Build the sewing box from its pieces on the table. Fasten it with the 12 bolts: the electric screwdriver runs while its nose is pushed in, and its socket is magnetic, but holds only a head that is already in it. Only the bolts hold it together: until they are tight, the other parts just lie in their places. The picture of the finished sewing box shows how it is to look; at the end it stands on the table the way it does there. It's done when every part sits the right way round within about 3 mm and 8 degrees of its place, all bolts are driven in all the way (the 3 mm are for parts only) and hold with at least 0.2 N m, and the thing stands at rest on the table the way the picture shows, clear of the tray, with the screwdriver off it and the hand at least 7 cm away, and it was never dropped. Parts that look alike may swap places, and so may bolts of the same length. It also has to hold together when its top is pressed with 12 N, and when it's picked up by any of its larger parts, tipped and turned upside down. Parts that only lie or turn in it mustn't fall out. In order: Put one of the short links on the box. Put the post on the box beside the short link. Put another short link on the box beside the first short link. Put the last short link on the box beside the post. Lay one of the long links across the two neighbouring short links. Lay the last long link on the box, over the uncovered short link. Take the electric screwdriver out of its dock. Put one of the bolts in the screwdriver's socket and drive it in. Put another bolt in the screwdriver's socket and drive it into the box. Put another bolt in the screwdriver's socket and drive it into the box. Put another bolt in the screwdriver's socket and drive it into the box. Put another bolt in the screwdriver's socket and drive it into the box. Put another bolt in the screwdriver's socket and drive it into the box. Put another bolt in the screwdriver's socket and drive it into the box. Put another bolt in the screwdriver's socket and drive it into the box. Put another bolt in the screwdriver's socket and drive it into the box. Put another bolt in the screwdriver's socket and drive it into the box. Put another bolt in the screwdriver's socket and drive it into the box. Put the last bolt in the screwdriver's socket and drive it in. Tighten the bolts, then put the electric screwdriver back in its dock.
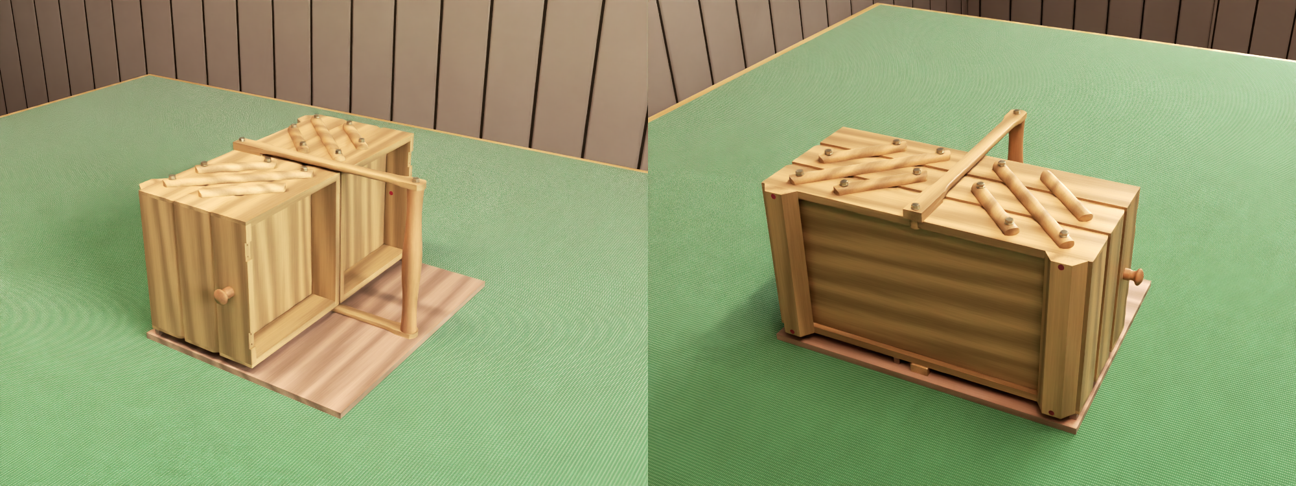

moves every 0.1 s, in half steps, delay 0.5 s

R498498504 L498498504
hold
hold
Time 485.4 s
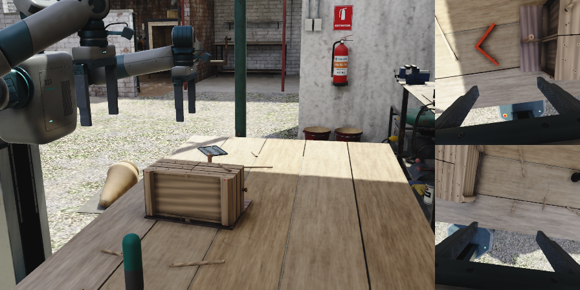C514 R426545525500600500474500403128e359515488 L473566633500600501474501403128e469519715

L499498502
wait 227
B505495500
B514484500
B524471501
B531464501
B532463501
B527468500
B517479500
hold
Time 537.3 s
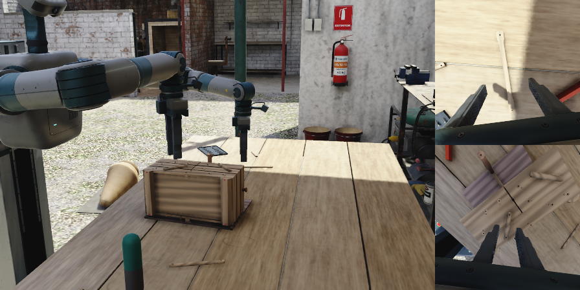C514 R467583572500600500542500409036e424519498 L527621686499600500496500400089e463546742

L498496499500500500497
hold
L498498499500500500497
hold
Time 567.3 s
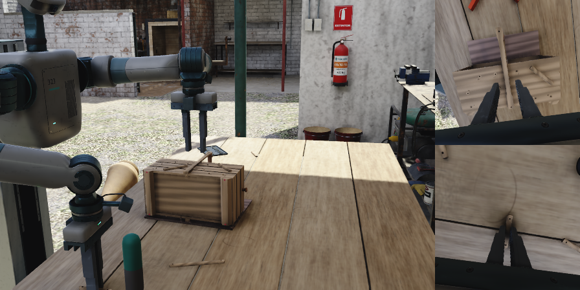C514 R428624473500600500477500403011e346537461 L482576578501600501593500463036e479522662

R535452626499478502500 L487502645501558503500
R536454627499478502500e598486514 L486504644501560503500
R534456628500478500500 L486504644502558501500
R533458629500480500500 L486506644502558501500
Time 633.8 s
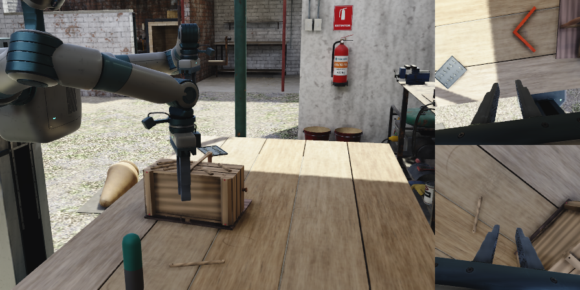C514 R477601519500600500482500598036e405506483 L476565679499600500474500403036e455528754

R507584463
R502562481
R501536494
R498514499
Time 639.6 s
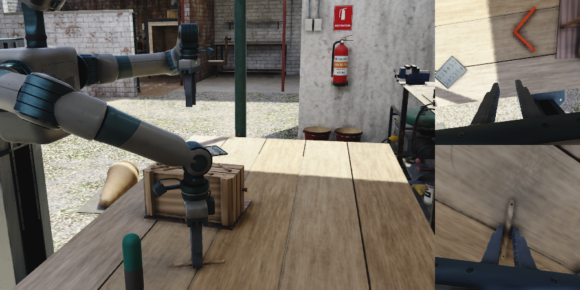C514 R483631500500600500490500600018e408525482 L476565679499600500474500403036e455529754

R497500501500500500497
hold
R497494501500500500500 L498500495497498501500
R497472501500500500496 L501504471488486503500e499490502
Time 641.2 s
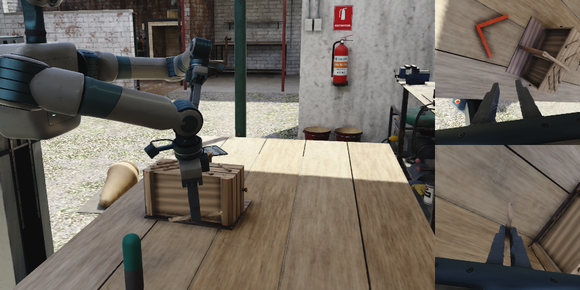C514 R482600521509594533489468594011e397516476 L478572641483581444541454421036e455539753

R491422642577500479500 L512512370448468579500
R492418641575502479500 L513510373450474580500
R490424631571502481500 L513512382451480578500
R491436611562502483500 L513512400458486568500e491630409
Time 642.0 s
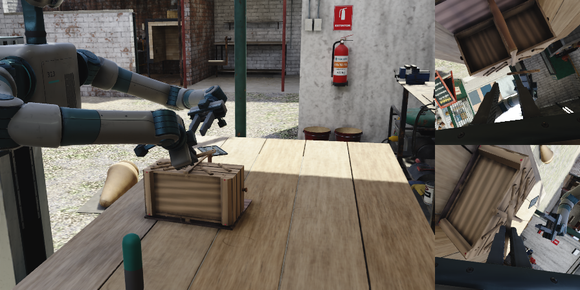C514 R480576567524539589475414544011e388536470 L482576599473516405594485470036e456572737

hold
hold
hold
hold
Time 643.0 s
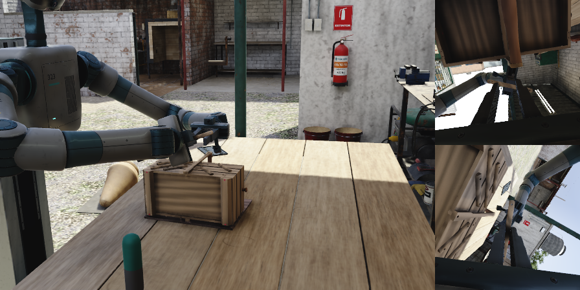C514 R480571575526522594472409529011e388546472 L483577591473500404596500473036e454585727

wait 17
R499498502499500502500 L497496505501500498500
R504504500491504514500 L496496522510500485500
R510510498482508529500 L493492547518502467500
R519516498468514547500 L489488577530506448500
R522522495458520560500 L487486600539510434500
R529524492450526567500 L486486616546516424500
R528526487446534570500 L486484624549522422500
R531526482443540568500e587316582 L486484629551530422500
R530524479439546566500 L487480632553536423500
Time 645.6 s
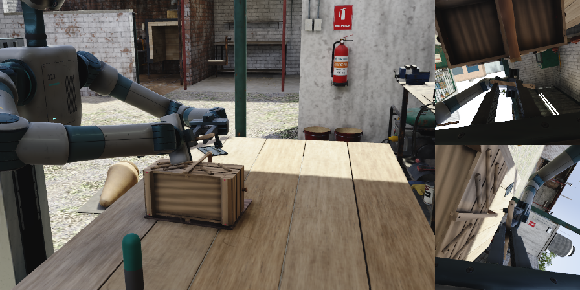C514 R482573575525535590489409539011e390539472 L482576599474515405595485471036e455578733

R531522477437552561500 L486482633554542426500
R529520476437556556500e587360633 L485480635554548430500
R529518476436560549500e583402631 L485480635556552436500
R527518476436562545500e583442627 L483478636557556441500
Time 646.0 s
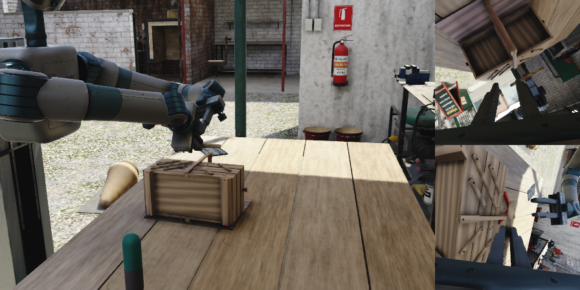C514 R486577574520564575525423559011e402514479 L480575616476546414580460456036e456558747

R528518478436562536500e585472623 L485476637559560447500
R526520479437560529500e583498618 L486474638563564453500
R520530485450548520500 L486472638564566460500
R511542492465532512500e554534562 L486470633563566466500e511444492
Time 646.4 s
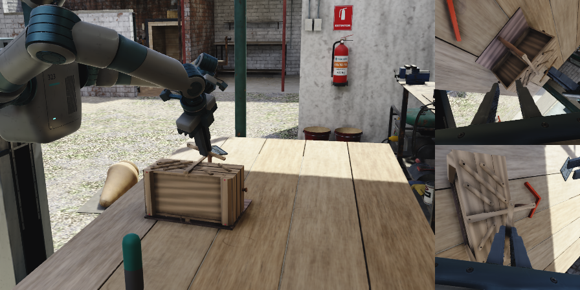C514 R491581570512589543564460566011e415489498 L478572637483576437547450427036e455543753

R502540496481518506500 L487470614554558475500e505446494
L488474590546548482500e502446496
L491482556531532491500
R497502501
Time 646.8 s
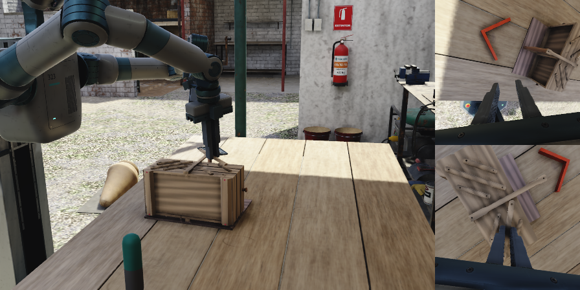C514 R496584567503600508587493548011e427485517 L477568660492595470507471405036e455533755

hold
hold
hold
L496498498
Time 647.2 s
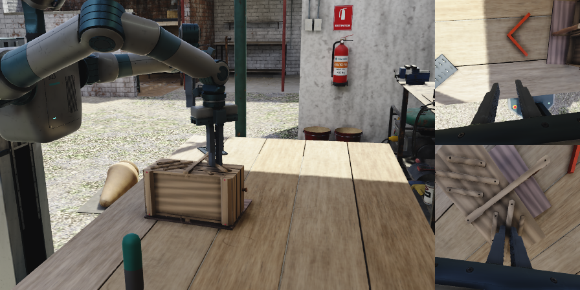C514 R496590566501600500591500542011e431489521 L475564676500600497477497403036e454524755

hold
hold
hold
hold
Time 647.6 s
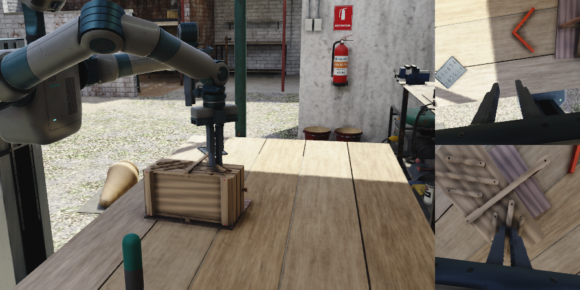C514 R497590567500600500591500542011e431490521 L476564678500600500474500403036e455524755

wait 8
R497504496503500499500
R497514496
R496518494
hold
hold
hold
hold
hold
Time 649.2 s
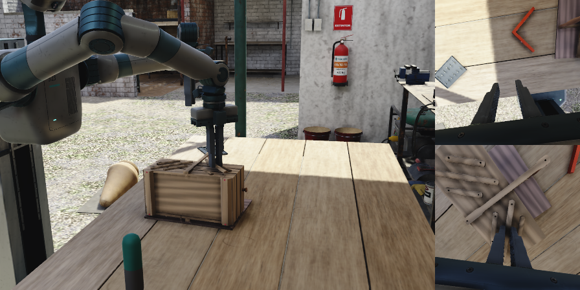C514 R496591566501600501591499542011e431491520 L475564677500600500474500403036e455524755

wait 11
R498498499500500500514
R498498499500500500505
R498498499500500500497
hold
hold
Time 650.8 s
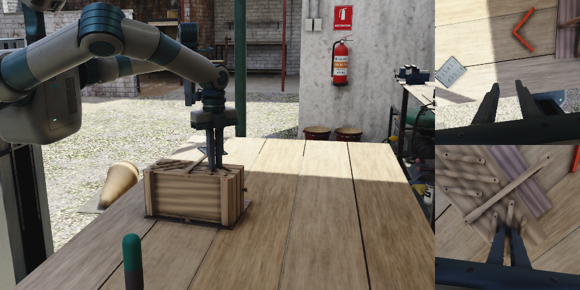C514 R496592566501600501591499542011e431491520 L475564677500600500474500403036e455524755

R496496498500500500497
R498490499
R498480499500500500497
R498470499500500500517
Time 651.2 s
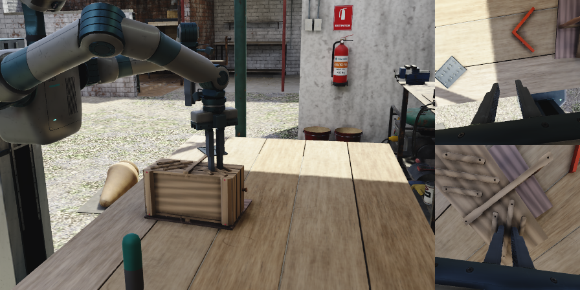C514 R497592566501600501591499542023e432491520 L475564677500600500474500403036e455524755

R496458498
R496452498
R496458498
hold
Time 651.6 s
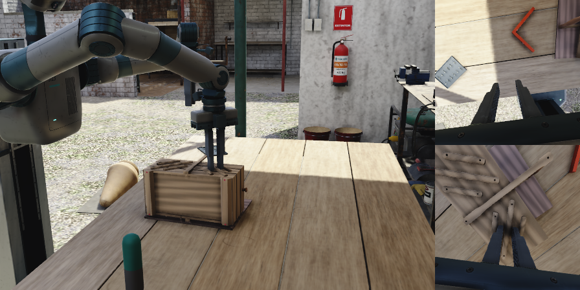C514 R497592566501600501591499542016e431491520 L475564677500600500474500403036e455524755

R498488499
hold
hold
hold
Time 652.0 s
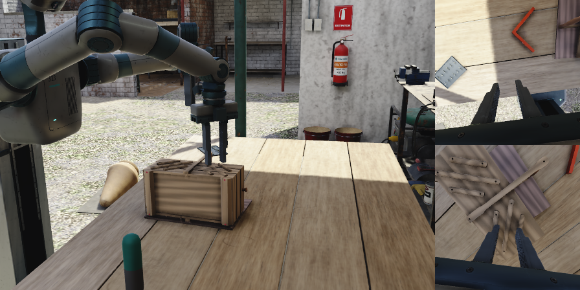C514 R497585566501600501591499542036e430488520 L475564677500600500474500403036e455524755

hold
hold
hold
hold
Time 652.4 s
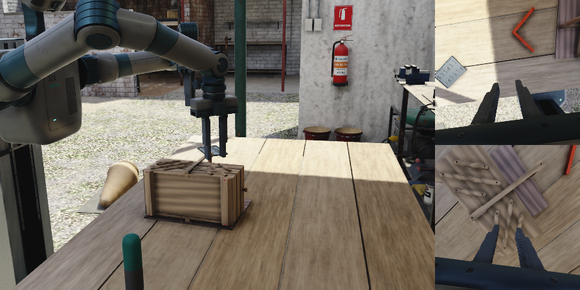C514 R497583566500600501591499542036e430487520 L475564677500600500474500403036e455524755

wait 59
R496492498
R496470498
R495442493500496500500
R490414475500484500500
R482400451500468500526
R471410417500448500500
R465432389500432500500
R461460370500420500500e439512410
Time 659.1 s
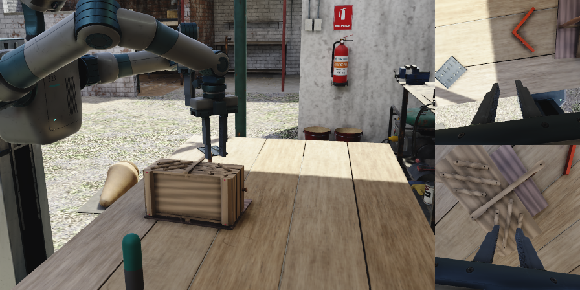C514 R497580566501600501591499542036e429485520 L475564677500600500474500403036e455524755

R460478363500414500500
R458490362500410500500
R457494364500410500500
R456494361500410500500
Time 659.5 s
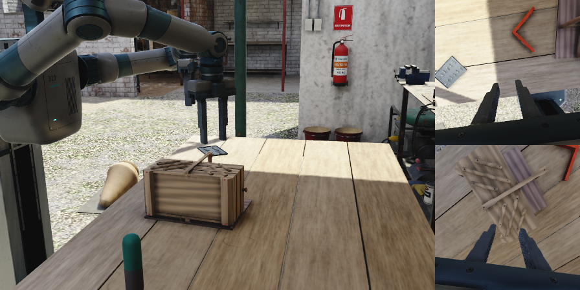C514 R494567558501600500581499558062e421481511 L475564678500600500474500403036e455524754

R457494359498410499500e437534429
R457492359498410499500
R455492358498410499500
R455492360500410500500
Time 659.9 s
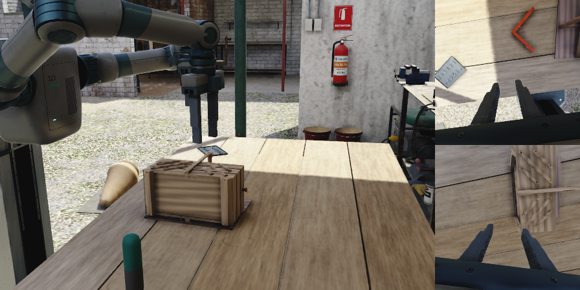C514 R487563534501600501540499592062e410485496 L475564677500600500474500403036e455524755

R456492361500410500500
R456492361500410500500e450528460
R458494362497410501500
R458494362498410499500
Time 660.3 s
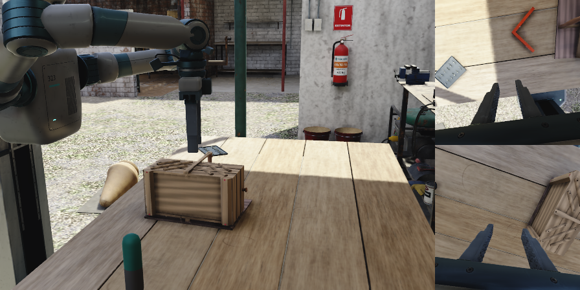C514 R481562514501600501497499600062e399491484 L475564677500600500474500403036e455524755

R455494363498410499500
R455494363498410499500
R453492364498410499500
R455492365497410501500
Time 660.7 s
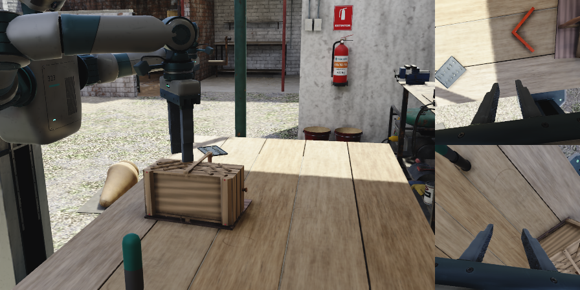C514 R474561488500600501444499583062e389496476 L475564677500600501474500403036e455524755

R456492365497410501500e490512493
R457496364497410501500
R459502365498412499500
R462526377498420499500
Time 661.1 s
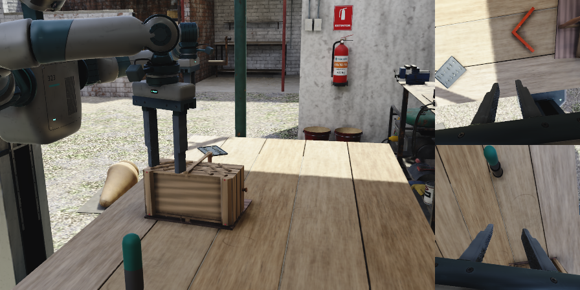C514 R467560466500600501411500546062e382501472 L475564677500600501474500403036e455523755

R467552395498432499500
R476570431497452501500
R487570463
R495548487
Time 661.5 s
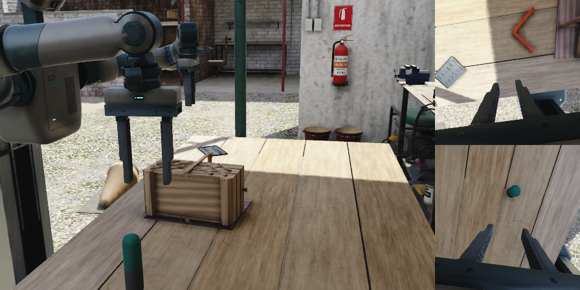C514 R461560444500600501400500497062e380503470 L475564677500600501474500403036e455523755

hold
R499506502498498499500
hold
hold
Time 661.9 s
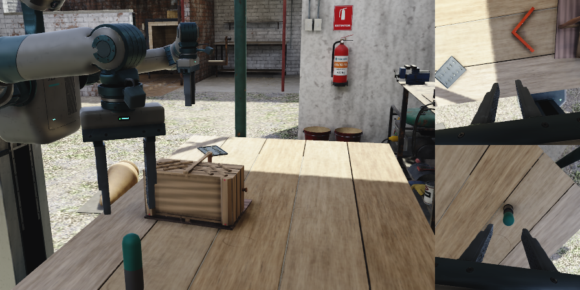C514 R456568430499600501405500468062e382509470 L475564677500600501474501403036e455523755

hold
hold
hold
hold
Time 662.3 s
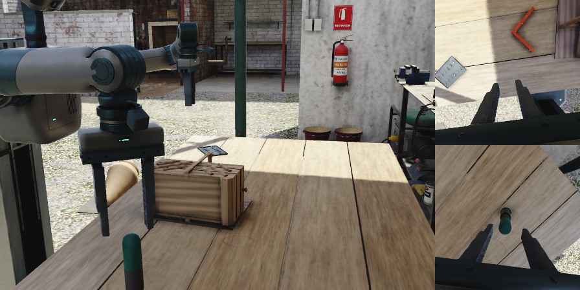C514 R456573429499600500406499465062e381510469 L475564677500600501474501403036e455523755

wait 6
R496496503500500500484
R498512504
R500534504
R502566505
R503592508
R502610510e503544495
R501616507 Le504504497
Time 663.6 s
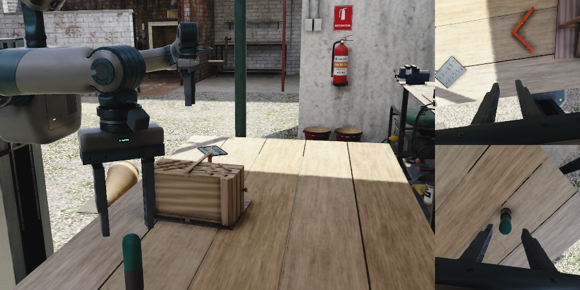C514 R456573429499600500406499465046e381510469 L475564677500600501474501403036e455523755

R498606504499500497500
R496588503
R496560503
hold
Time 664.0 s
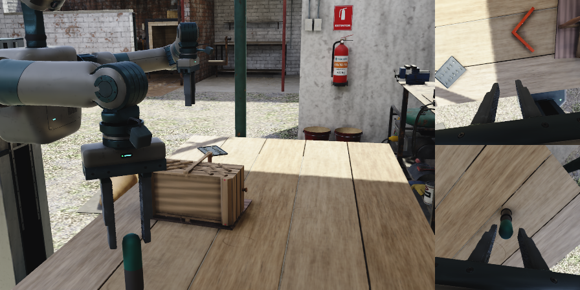C514 R457583430499600500406499465046e381516468 L475564677500600501474500403036e455523755

hold
hold
hold
hold
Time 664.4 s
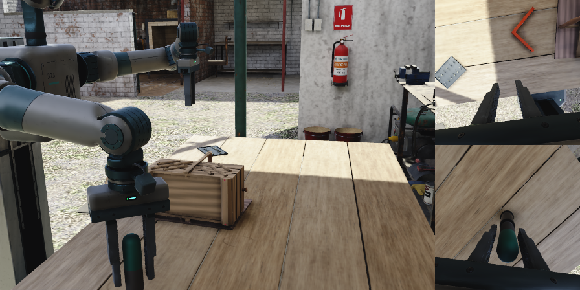C514 R457601430499600500406499465046e381522467 L475564677500600501474500403036e455524755

hold
hold
hold
hold
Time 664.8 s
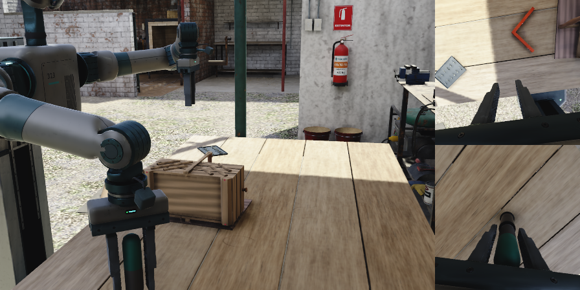C514 R457603430500600500406500465046e381523467 L475564677500600501474501403036e455524755

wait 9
R499498502500500500460
R499498502500500500460
R497498501500500500490
R497498501500500500490
R497494501500500500490
R497486501
R497472501
R497446501
R498420504
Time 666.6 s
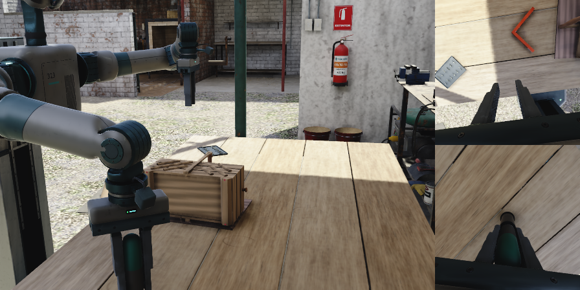C514 R457603430500600500406500465033e381523467 L475564677500600501474500403036e455524755

R500396504
R500384504
R499380502
R496386503 L500502509500498500473
R496396503 L507512526500494500500e481492520
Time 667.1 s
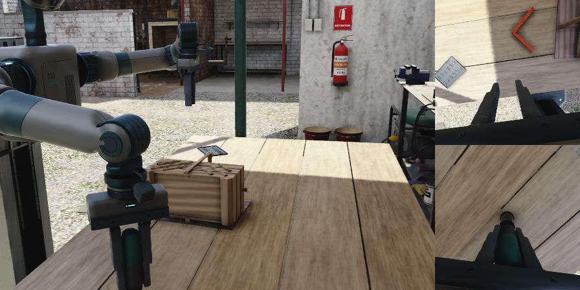C514 R457597430500600500406500465033e380520467 L475564677500600501474501403036e455524755

R498402513 L516526550500488500500
R502396532500498500500 L525542577500482500500
R507394559500496500500e506450512 L532552595498478499500
R514408591499492502500 L536560609498476499500
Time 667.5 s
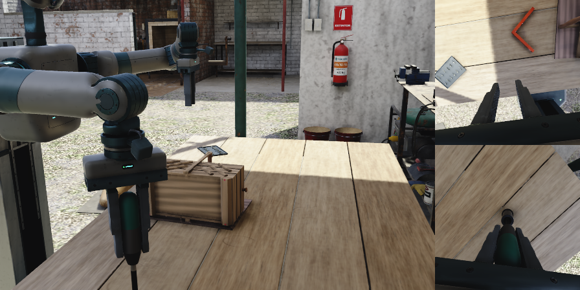C514 R457577430500600500406500465033e380513468 L475564677500600501475501403008e455524755

R517432617499490502500 L538562614498474499500
R518460633500488500500 L540564615501474498500e432514554
R520478638502488501500 L541564613501474498500
R520488641503488499500 L542564611501474498500
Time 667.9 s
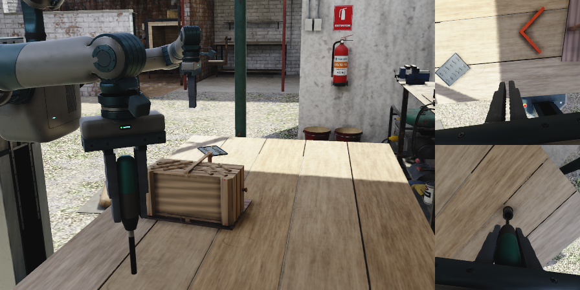C514 R458564434500600500407500464033e380507469 L479569687499600501483501402008e447525762

R521490644502486501500 L539564612501474498500
R523490645502486501500e524484514 L539564612501474498500
R521488644502486501500 L540564610501474498500
R521490644502488501500 L540564610501472498500
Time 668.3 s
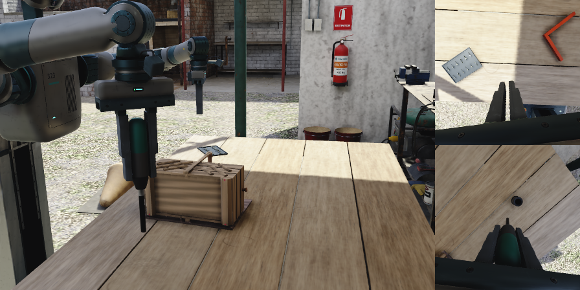C514 R461555456500600499409499458033e378502469 L486581707499600500499500400008e436528772

R520490643503488499500 L538564610501472498500
R521492644503488499500e549480528 L538564610503474499500
R520492643503488499500 L536570604503476499500
R520490641502486501500 L530582590501480498500
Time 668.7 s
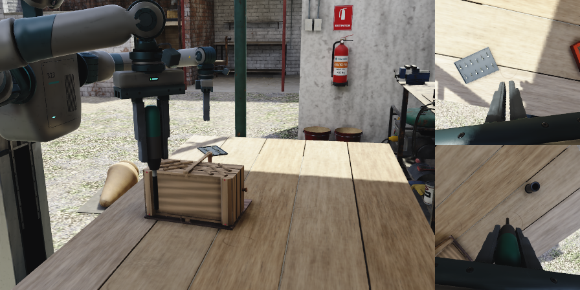C514 R465554476500600499412499452033e381500471 L492590722499600500511500401008e427529777

R520490641502486501500e563476544 L522590569501484498500
R520490641502486501500 L515584543501490498500
R520490641501488498500 L507568521
R520490641501488498500e570476556 L503540508
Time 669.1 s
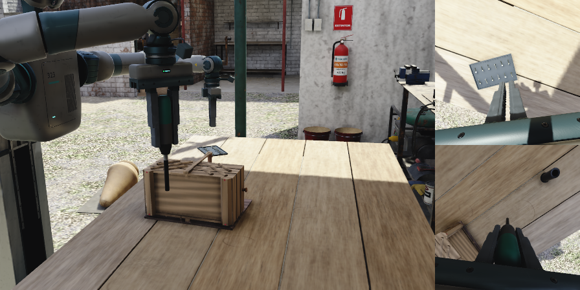C514 R469553501500600499416500446033e387496475 L499603742498600500527500404008e423531779

R520492641503488499500
R519492640502486501500
R519492640502486501500e575478574 L497498496
R521490639500488500500
